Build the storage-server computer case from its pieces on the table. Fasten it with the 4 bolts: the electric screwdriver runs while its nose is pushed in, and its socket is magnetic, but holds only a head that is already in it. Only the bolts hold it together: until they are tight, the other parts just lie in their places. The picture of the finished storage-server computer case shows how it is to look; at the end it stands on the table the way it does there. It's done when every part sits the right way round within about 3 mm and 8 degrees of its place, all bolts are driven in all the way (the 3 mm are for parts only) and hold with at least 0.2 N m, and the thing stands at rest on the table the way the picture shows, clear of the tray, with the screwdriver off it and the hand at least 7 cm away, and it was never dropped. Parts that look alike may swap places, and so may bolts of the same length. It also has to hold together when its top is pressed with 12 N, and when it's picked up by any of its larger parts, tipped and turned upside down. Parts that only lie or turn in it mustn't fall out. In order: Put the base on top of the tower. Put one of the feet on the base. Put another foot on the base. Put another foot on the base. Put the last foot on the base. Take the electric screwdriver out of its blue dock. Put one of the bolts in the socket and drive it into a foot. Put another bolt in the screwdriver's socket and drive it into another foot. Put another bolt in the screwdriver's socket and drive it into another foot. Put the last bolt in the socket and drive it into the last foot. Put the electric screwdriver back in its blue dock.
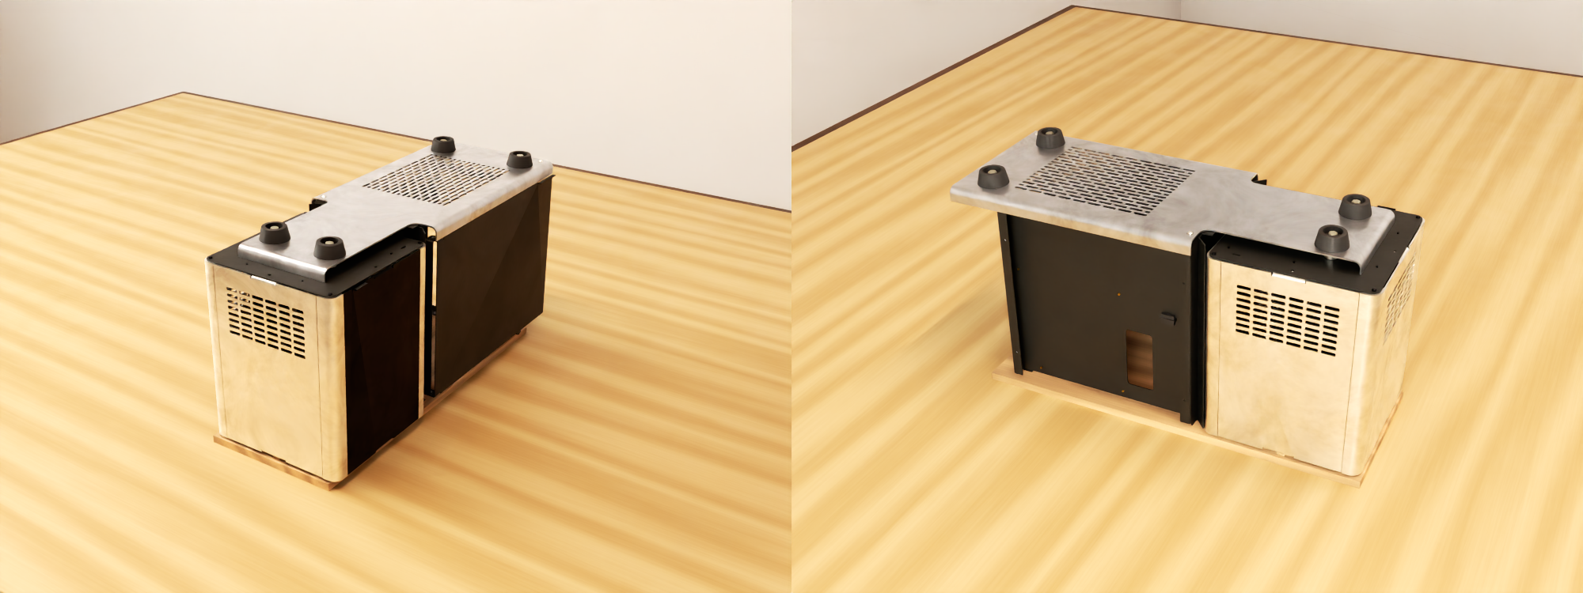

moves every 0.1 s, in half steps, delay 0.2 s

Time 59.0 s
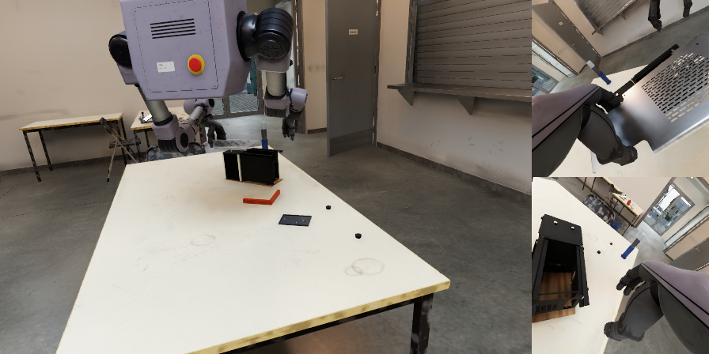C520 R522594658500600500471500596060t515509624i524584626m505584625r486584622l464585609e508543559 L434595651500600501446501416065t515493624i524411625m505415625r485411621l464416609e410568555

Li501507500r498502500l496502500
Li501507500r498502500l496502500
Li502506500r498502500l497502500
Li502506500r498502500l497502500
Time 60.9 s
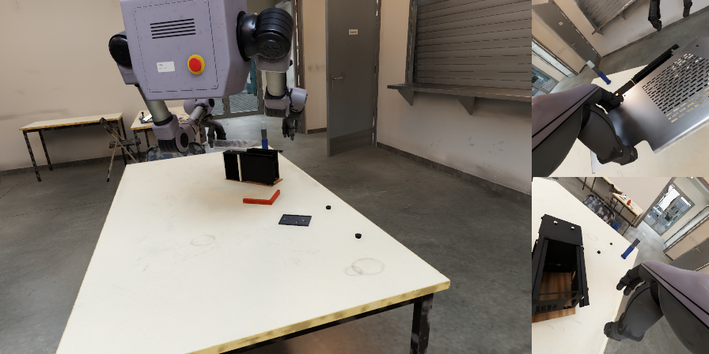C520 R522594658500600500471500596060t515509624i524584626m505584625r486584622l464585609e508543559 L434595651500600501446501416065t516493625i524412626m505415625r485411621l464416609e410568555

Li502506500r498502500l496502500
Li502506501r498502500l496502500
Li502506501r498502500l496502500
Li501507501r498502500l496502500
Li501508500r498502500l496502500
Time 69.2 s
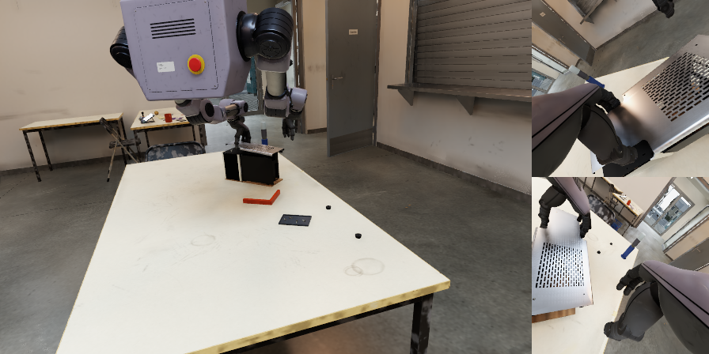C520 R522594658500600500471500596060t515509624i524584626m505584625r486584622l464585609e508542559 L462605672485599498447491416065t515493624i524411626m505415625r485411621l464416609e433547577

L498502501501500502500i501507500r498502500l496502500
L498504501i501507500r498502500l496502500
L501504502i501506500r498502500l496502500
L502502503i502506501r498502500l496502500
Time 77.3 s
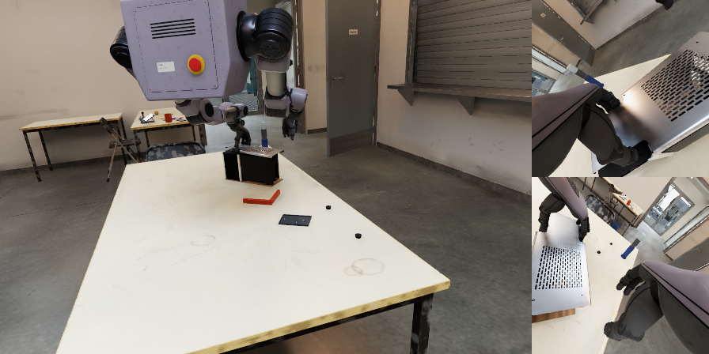C520 R522594658500600500471500596060t515509624i524584626m505584625r486584622l464585609e508543559 L461608673485599499446491416066t515494624i524411625m505415625r485410621l464416609e433547577

L498500501503500498500t500501500i500499501m500498500r500499500l500498500
L498502501t500503500i500497501m500497500r500497500l499497500
L500502500503500498500t500501500i500499500m500499500r500499500l500499500
L500502500t500503500i500497500m500497500r500497500l499497500
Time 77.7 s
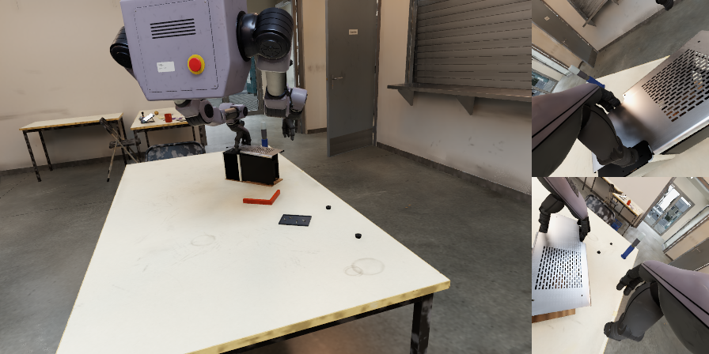C520 R522594658500600500471500596060t515509624i524584626m505584625r486584622l464585609e508542559 L461609673486599501446494416069t515495624i524409625m505414625r485409621l464414609e433548577

L500504500503500498500m500497500
Li500498500
L500502500503500498500r500501500
Lt500501500i500498500m500496500r500499500l499498499
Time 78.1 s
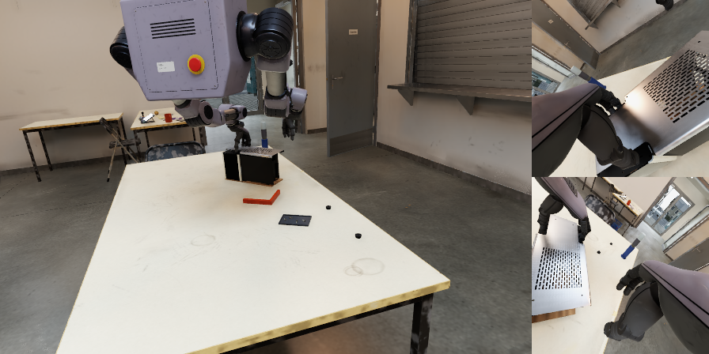C520 R522594658500600500471500596060t515509624i524584626m505584625r486584622l464585609e508542559 L461609673488599504446497416076t515499624i525407626m505409625r485406621l463410609e432549576

L501502497502500499500i500499500m500497500r500501500l499497499
L502502499502500499500m500498500
L502502499503500498500i500502500
L500500500m500501500
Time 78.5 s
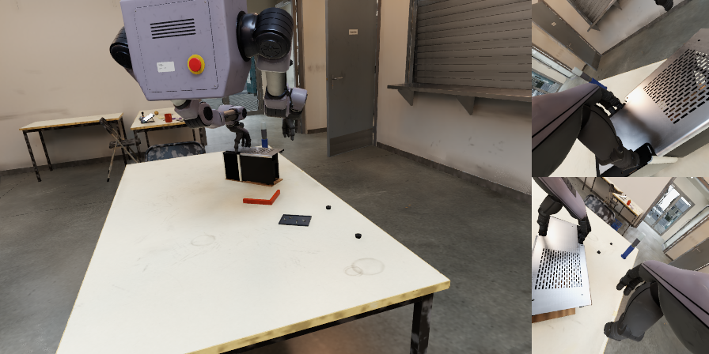C520 R522594658500600500471500596060t515509624i524584626m505584625r486584622l464585609e508542559 L461609673489599505446499416079t515500624i525405626m505406625r485406621l463409608e432550575

L500500500
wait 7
Ll500501500
hold
hold
hold
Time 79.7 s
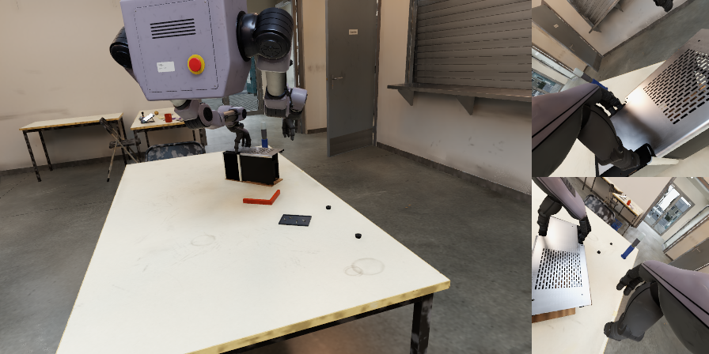C520 R522594658500600500471500596060t515509624i524584626m505584625r486584622l464585609e508543559 L462609673490599507446500416078t515500624i525407626m505407625r485407621l462407608e432550574

Ll500501501
hold
Ll500500501
Ll500499500
hold
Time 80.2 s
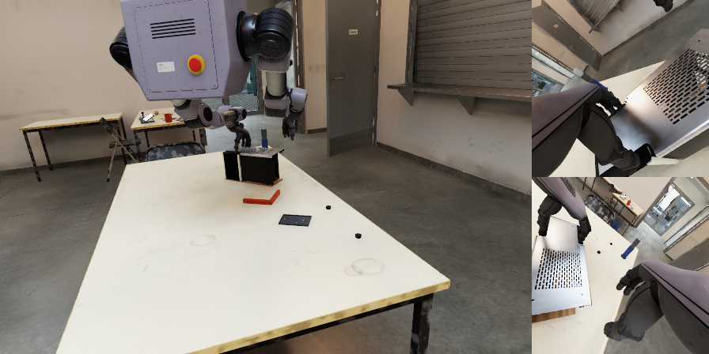C520 R522594658500600500471500596060t515509624i524584626m505584625r486584622l464585609e508543559 L462609673490599507446500416078t515500624i525407626m505407625r485407621l463408608e432550574

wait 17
L497500502498500497500
L491500505495500491500
L486500508493500488500
L486498508493500488500
L487500505494498490500
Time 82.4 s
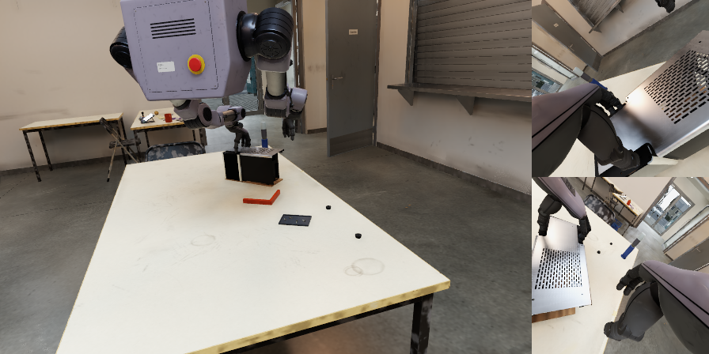C520 R522594658500600500471500596060t515509624i524584626m505584625r486584622l464585609e508543559 L461610674492600505446500416078t515500624i525407626m505407625r485407621l462407608e431550575

L491500501496500493500
L496500498
L500500496
L500500496
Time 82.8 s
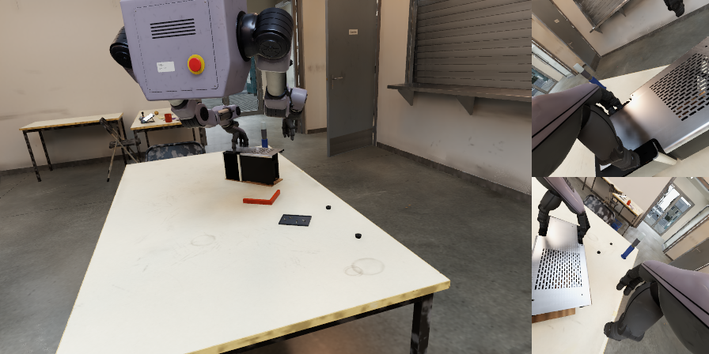C520 R522594658500600500471500596060t515509624i524584626m505584625r486584622l464585609e508543559 L459609675500600501446500416078t515500624i525407626m505407625r485407621l462407608e427550577

L498500497
L496500498
L496500500
hold
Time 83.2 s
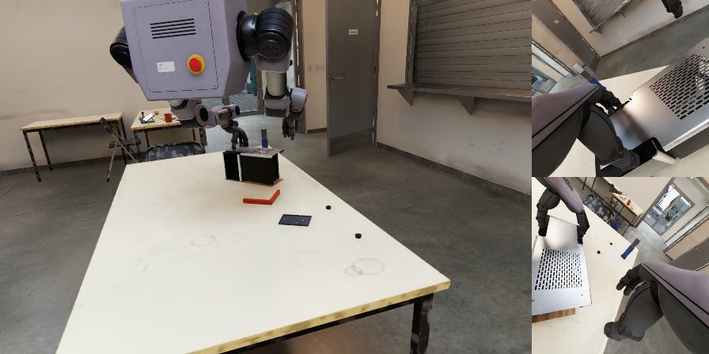C520 R522594659500600500471500596060t515509624i524584626m505584625r486584622l464585609e508543559 L459609674500600501446501416079t515500624i525406625m505406625r485407621l462407608e427550577

L499500503
L502500503
L503500505
L506498506
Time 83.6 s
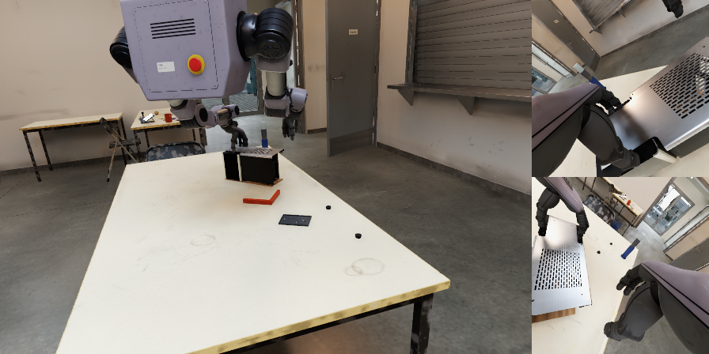C520 R522594658500600500471500596060t515509624i524584626m505584625r486584622l464585609e508542559 L458609674500600501446500416079t515500624i525407625m505407625r485407621l462407608e427550577

L507498505
L506498506
L501502506
hold
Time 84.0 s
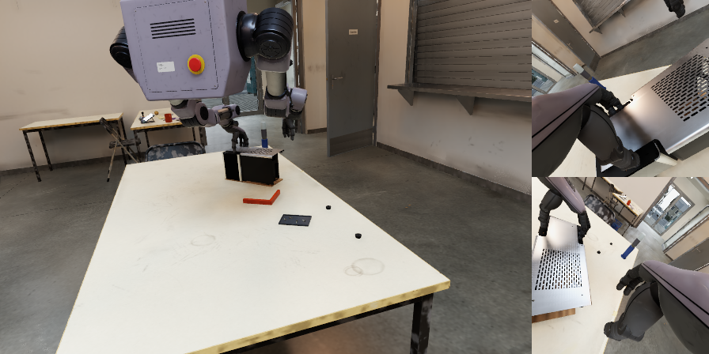C520 R522594658500600500471500596060t515509624i524584626m505584625r486584622l464585609e508543559 L459609675500600501446500416078t515500624i525407626m505407625r485407621l462407608e427549578

L499502503
L503500501t499498501
L504500500
hold
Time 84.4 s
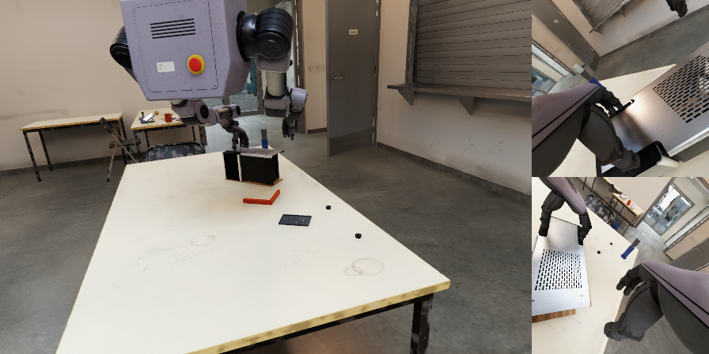C520 R522594658500600500471500596060t515509624i524584626m505584625r486584622l464585609e508543559 L459610676500600501446500416079t515501624i525407626m505407625r485407621l462407608e428548579

Lt500496500
L499500498
L495500496t501496500
L494500494
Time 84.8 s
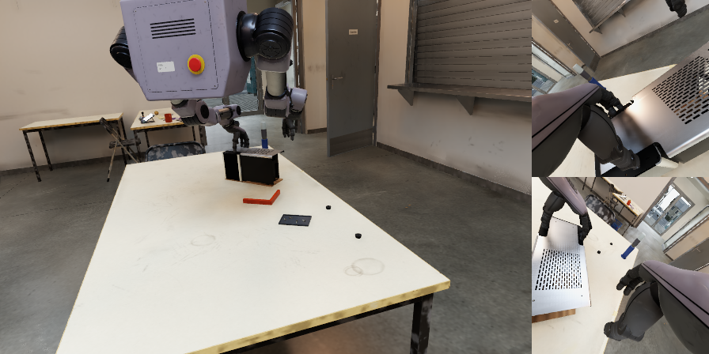C520 R522594658500600500471500596060t515509624i524584626m505584625r486584622l464585609e508543559 L460609676500600501446500416080t514502624i525407626m505407625r485407621l462407608e428548579

Lt501497501
Lt500499500
Lt500501500
Lt500502500
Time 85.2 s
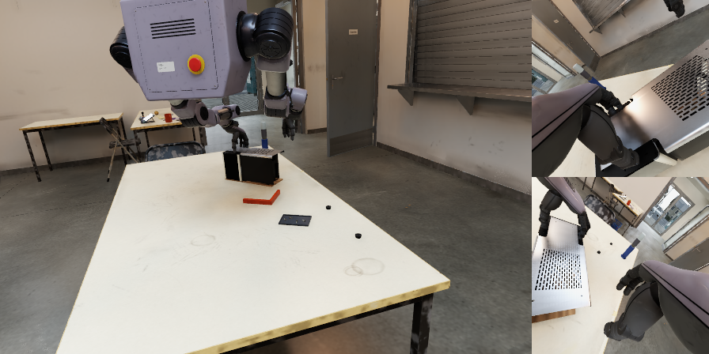C520 R522594658500600500471500596060t515509624i524584626m505584625r486584622l464585609e508542559 L459609675500600501446500416077t515498624i525407626m505407625r485407621l462407608e427549578

hold
Lt500501500
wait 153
Rt499497501i500504501m500494498r500498500
Rt500490501i501510501m500478489r501483494l502491501
Rt500484500i502516500m500463467r503465478l506471494
Rt500483498i501515498m500468460r503460455l509456473
Rt500488498i501509498m500484467r501475453l507465452
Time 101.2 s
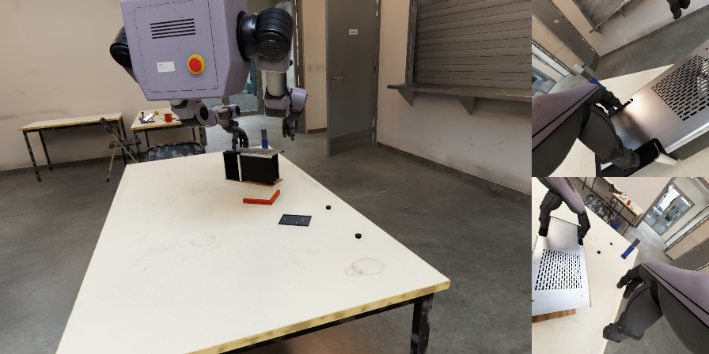C520 R522594658500600500471500596062t515503625i525592627m505568618r487573618l465579610e508543559 L459609675500600501446500416078t515500625i525407626m505407625r485407621l462407608e427549578

Rm500497482l503484461
Rm500499491l500498481
Rm500500496r500500497l500501494
hold
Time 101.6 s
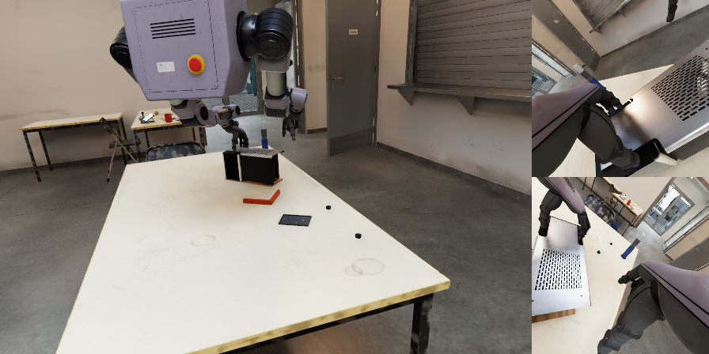C520 R522594658500600500471500596070t515488623i526602626m505544577r489540568l473537564e508543559 L459609675500600501446500416078t515500625i525407626m505407625r485407621l462407608e427549578

hold
Rl500500499
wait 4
Rt500505502i500501500 Lt500501500i500499500m500499500r500499500l500499500
R504496491500502500500t500509501i500497500 L500492500t500505500i500495500m500495500r500495500l499496498
R509490476500504500500t500511501i499493500 L499482498t500506500i501494500m500494500r499494500l499496498
R518502451500508500500t500511500i499491500 L499468498
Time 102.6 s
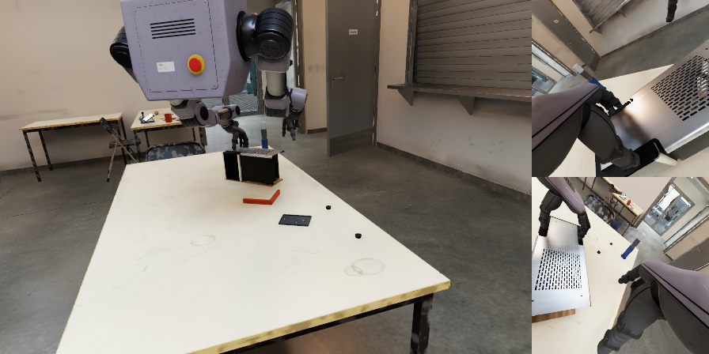C520 R522594658500600500471500596070t515488623i526602626m505544575r489540566l473537560e508542559 L459609675500600501446500416078t515500625i525407626m505407625r485406621l462407608e427549578

R524522426500514500500t500509500i499491499 L498456497
R533538409499516498500i499490495 L483446487500496500500
R542542404499516498500t500502496i499490490 L462446471498492501500
R543544406498516501500t500505492i499490486 L449456463498492501500
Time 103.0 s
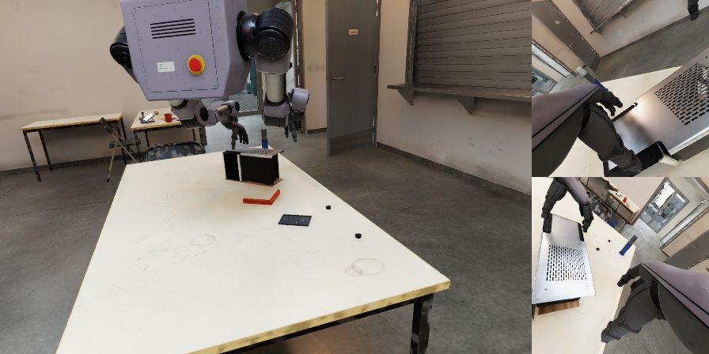C520 R525594652500600501475499597052t515501626i525594626m505544575r489540566l473537560e506552551 L459604675500600501446501416090t515506625i525401625m505401625r485401621l462406607e427550577

R541550407498516501500t500508488i499491489 L441462462500492500500
R536550410500516500500t500509487i499491494 L438468460500490500500
R533548412499516498500t500510491i500496498 L438470457498490501500
R533548409499516498500t500510496i499496500 L437470455498490501500
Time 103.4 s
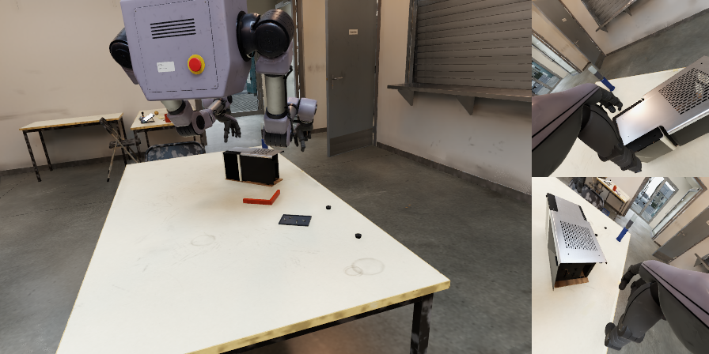C520 R534604629500600501489499599036t515510617i524577611m505544575r489540566l473537560e506565532 L449593668500600501451501413090t515506625i525401626m505401625r485401621l462406607e423557569

R532548410500514500500t500504499 L440474456498492501500
R532548410498514501500t500503500 L440474456498492501500
R534548411497516499500t500502499i500498499m500500499r500500499 L439476454497492499500
R536550410499516498500t501507498i500494497m500500497r500500497l500500498 L436476454497490499500
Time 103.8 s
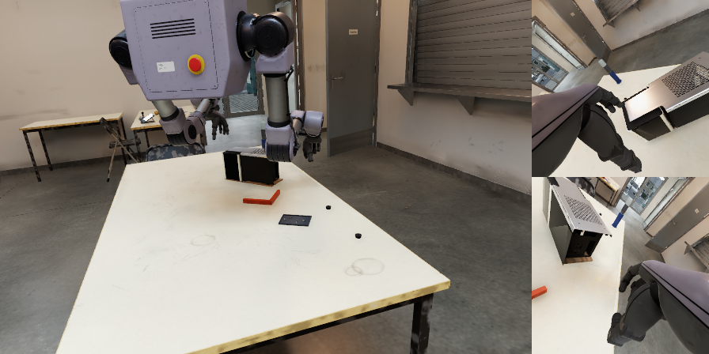C520 R541615610501600501500499600022t515521609i523571610m505544575r489540566l473537560e508572513 L436586659500600501457501410090t515506625i525401626m505401625r485401621l462406607e416564562

R534550411499516498500t501510497i499490496l500500497 L435480452498490501500
R533548412500516500500t500499501i500502501m500500501r500500501l500500501 L439478454498490501500
R533548409500516500500l500500502 L440474456500492500500
R532550408500516500500 L440472456500492500500
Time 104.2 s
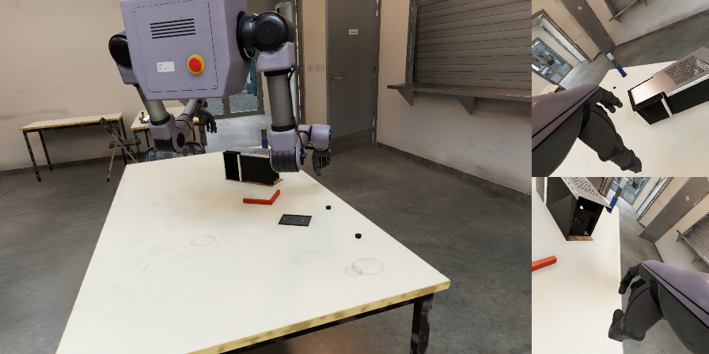C520 R547624593501600500510500600015t516525607i523567608m505544573r489540564l473537559e512574494 L424582651500600501463501407090t515506625i525401626m505401625r485401621l462406607e405568555

R533550409499516498500 L440470456498490501500
R529542426499514498500t500499500 L450476464497492499500
R521528449499510498500 L463482475
R512514472 L479492487500498500500
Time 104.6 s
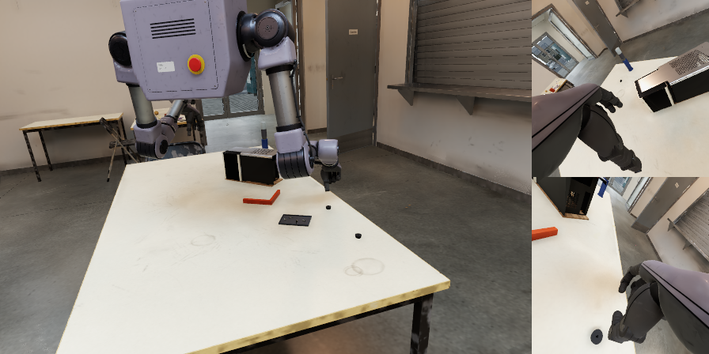C520 R555635571501600500523500597019t516523609i523570609m505544574r489540566l473537560e516572476 L410576640500600501470501405090t515506625i525401626m505401625r485401621l462406607e389570550

R504504491500502500500
L500500500
R500500500
hold
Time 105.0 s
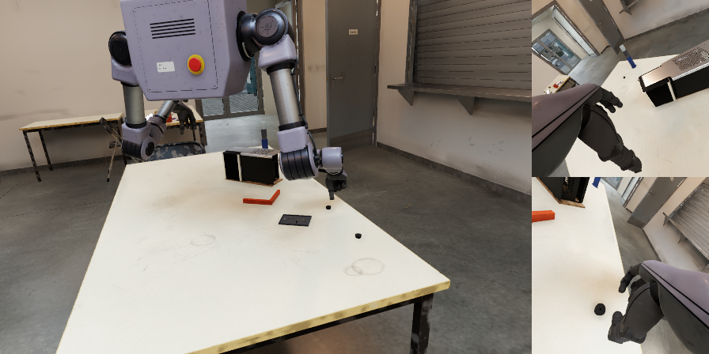C520 R558639564501600499527500596020t516522609i523571609m505544574r489540566l473537560e518571470 L405573637500600501472500404090t515506625i525401626m505401625r485401621l462406607e380569548

hold
hold
hold
B498499499
B491494496
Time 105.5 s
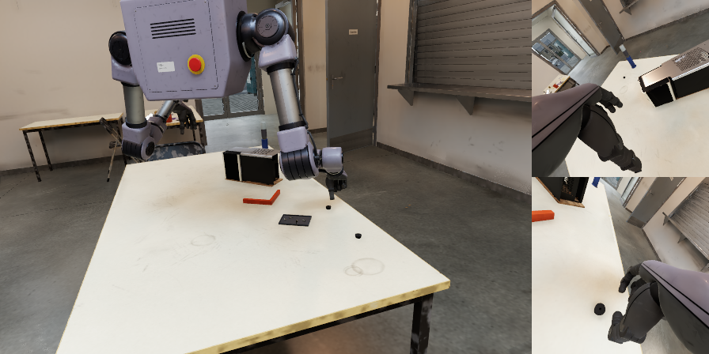C520 R558639564502600499528500596020t515522609i523571609m505544574r489540566l473537560e518571470 L405573637500600500472500404090t515506625i525401626m505401625r485401621l462406607e380569548

B480487492
B467480488
B457475484
L500502496 B450470481
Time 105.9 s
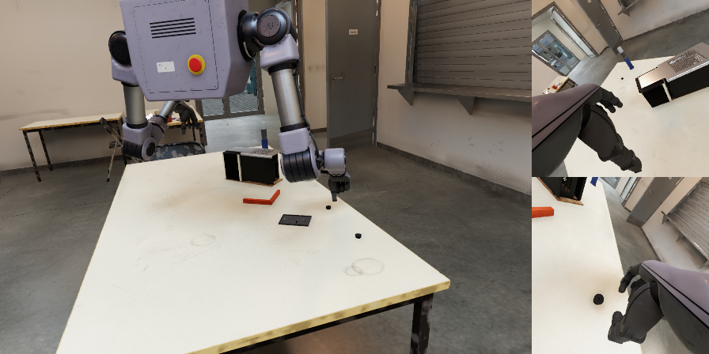C520 R560639557502600499529500596020t516522609i523571609m505544574r489540566l473537560e519571465 L409573632500600501471500404090t515506625i525401626m505401625r485401621l462406607e382569544

B447468480
B446468479
B450471481
B455474483
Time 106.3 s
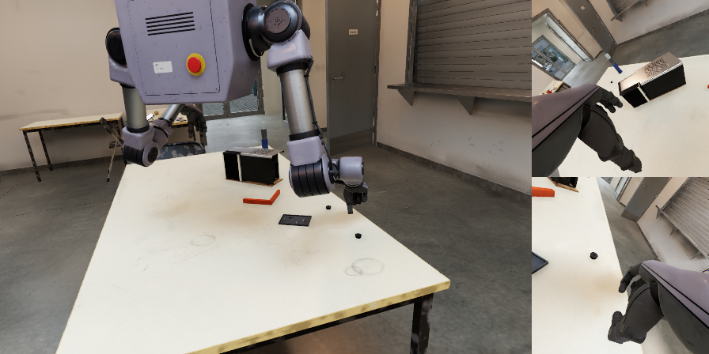C520 R570639526502600499534500594020t516522609i523571609m505544574r489540566l473537560e523571439 L422573609500600500465500406090t515506625i525401626m505401625r485401621l462406607e390569525

B466479487
B477486491
B490494496
hold
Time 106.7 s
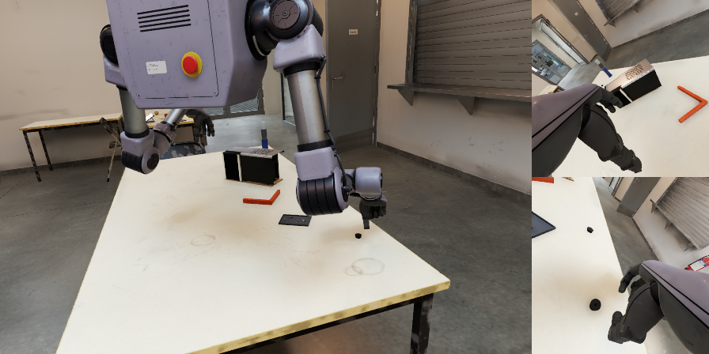C520 R576639500501600499539500592020t516522609i523571609m505544574r489540566l473537560e525571413 L432573590500600500461500408090t515506625i525401626m505401625r485401621l462406607e397569507

hold
hold
hold
hold
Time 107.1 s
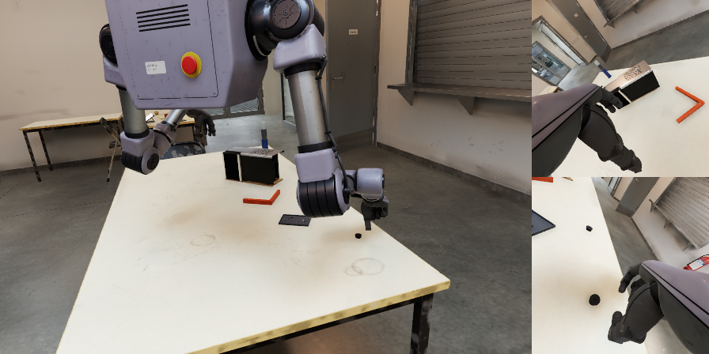C520 R576639499501600499539500592020t516522609i523571609m505544574r489540566l473537560e525571410 L433573590500600501461501408090t515506625i525401626m505401625r485401621l462406607e397569504

hold
hold
hold
hold
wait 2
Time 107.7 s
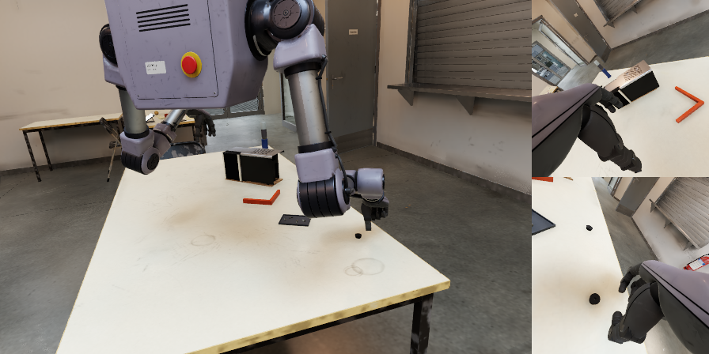C520 R576639499501600499539500592020t516522609i523571609m505544574r489540566l473537560e525571410 L433573590500600500461500408090t515506625i525401626m505401625r485401621l462406607e397569504

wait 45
R488514507
R471534517
R462550522
R469554518
R483540510
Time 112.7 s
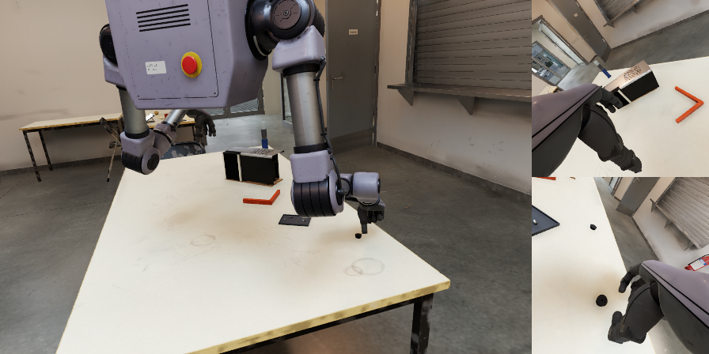C520 R572644501501600499539500592020t516522609i523571609m505544574r489540566l473537560e522572413 L433573589500600500461500408090t515506625i525401626m505401625r485401621l462406607e398569504

hold
hold
hold
hold
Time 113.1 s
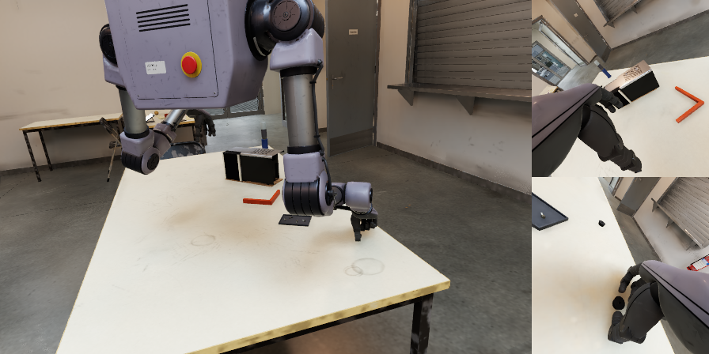C520 R569650503501600499539500592020t516522609i523571609m505544574r489540566l473537560e518573418 L433573590500600501461500408090t515506625i525401626m505401625r485401621l462406607e398569504

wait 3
R500502500
R502504499
R502506499
R502508499
R501508502
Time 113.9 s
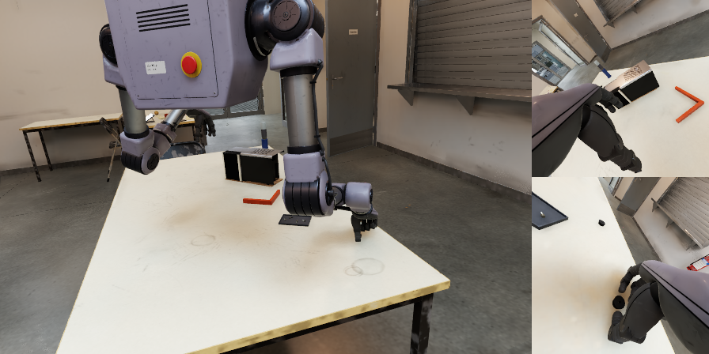C520 R569651503501600499539500592020t516522609i523571609m505544574r489540566l473537560e518573418 L433573590500600500461500408090t515506625i525401626m505401625r485401621l462406607e397569504

R501506502
R500500500
hold
Ri500501501
hold
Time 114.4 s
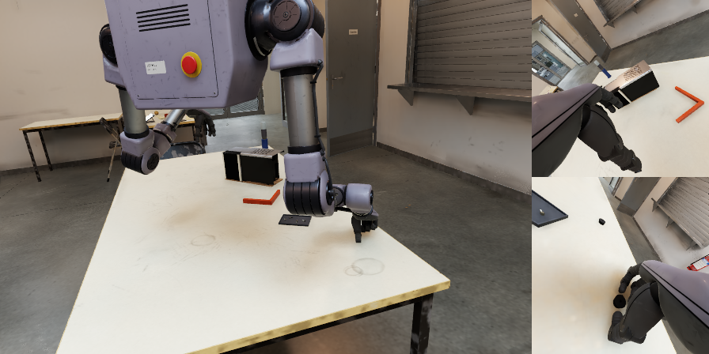C520 R569652503501600499539500592020t516522609i523570609m505544574r489540566l473537560e518573419 L433573589500600500461500408090t515506625i525401626m505401625r485401621l462406607e397569504

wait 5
Rt500502500i500499501
Rt500505500i500495500
Rt500508500i499492500
Rt500510500i499490500
Rt500508500i500495500
Rt500498500i500499500
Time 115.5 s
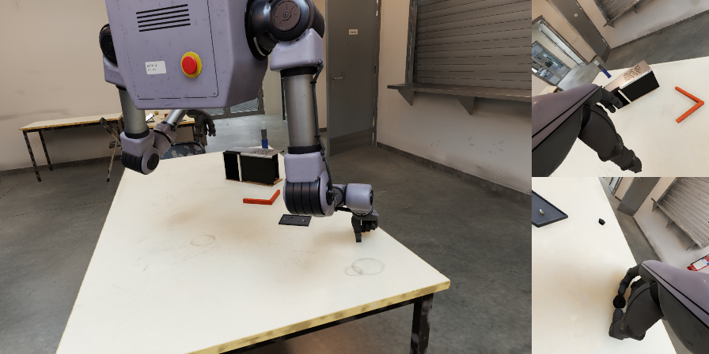C520 R569652503501600499539500592011t516528609i522564610m505544574r489540566l473537560e518573419 L433573590500600500461500408090t515506625i525401626m505401625r485401621l462406607e397569504

Rt501497498i500497498m500500499r500500499l500500499
Rt501500497i499493496m500500497r500500497l500500497
Rt501504497
Rm500500497r500500497l500500497
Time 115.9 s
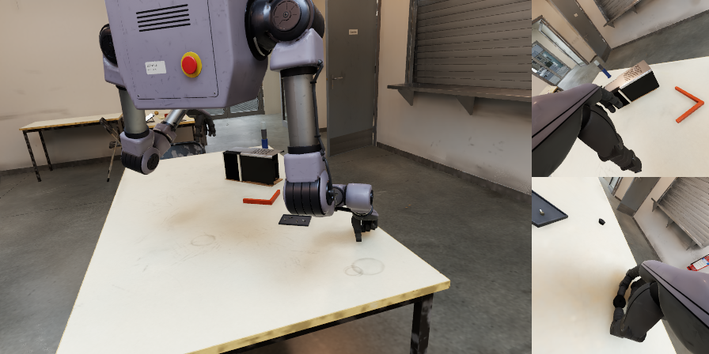C520 R569652503501600499539500592010t516528608i522561609m505544574r489540566l473537559e518573419 L433573590500600500461500408090t515506625i525401626m505401625r485401621l462406607e397569504

Rt501508498i500493498m500500497r500500497l500500498
Rm500500497r500500497l500500498
Rm500500497r500500497l500500498
Rt501508498i499492497m500500497r500501497l500500498
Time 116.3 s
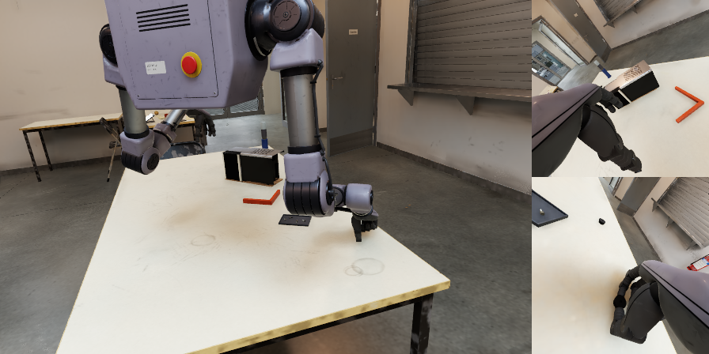C520 R569652503501600499539500592008t515529607i522559609m505544570r489540561l473537556e518573419 L433573590500600500461500408090t515506625i525401626m505401625r485401621l462406607e397569504

Rm500500497l500501498
Rm500500497r500501498l500501498
Rm500500497r500501498
Rm500501498l500501498
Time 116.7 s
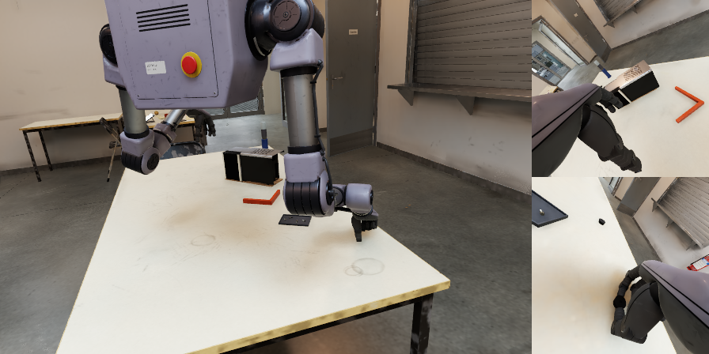C520 R569652503501600499539500592007t515529608i522559609m505544566r488541558l473538553e518573419 L433573590500600500461500408090t515506625i525401626m505401625r485401621l462406607e397569504

Rm500501498r500501499
Rr500502499l500501499
Rl500501500
hold
hold
Ri499492496
hold
hold
Rt502508497
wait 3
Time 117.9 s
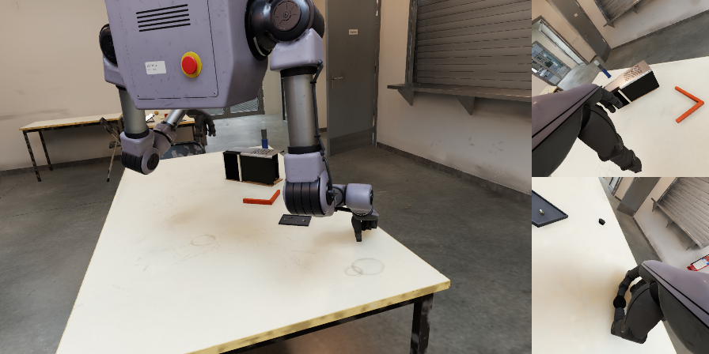C520 R569652503501600499539500592008t515529608i522559609m505545562r488543556l472540551e518573419 L433573590500600500461500408090t515506625i525401626m505401625r485401621l462406607e397569504

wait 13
Ri499491495
hold
hold
Rt503508498
hold
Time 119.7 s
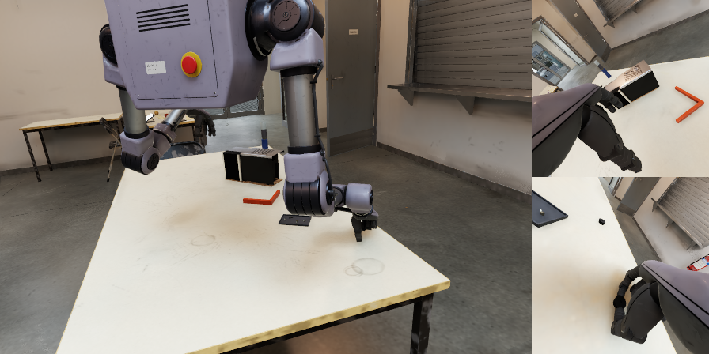C520 R569652503501600499539500592008t515529608i522559609m505545562r488543556l472540551e518573419 L433573590500600500461500408090t515506625i525401626m505401625r485401621l462406607e397569504

hold
hold
hold
Li500499500m500505500r500501500
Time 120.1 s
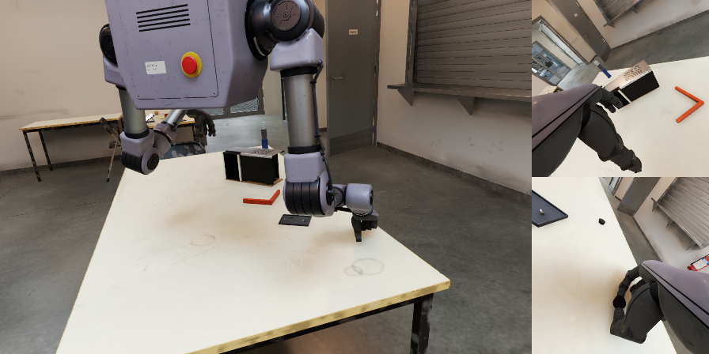C520 R569652503501600499539500592008t515529608i522559609m505545562r488543556l472540551e518573419 L433573590500600500461500408090t515506625i525401626m505401625r485401621l462406607e397569504

Lt500502500i500498500m500523494r501516499l500501500
Lt500505499i500496500m500547476r504546485l506530501
Lt500505498i500496499m500546461r504555461l511553483
Lt500504499m500528458r502537452l510550457
Lm500510473r501514464l504524453
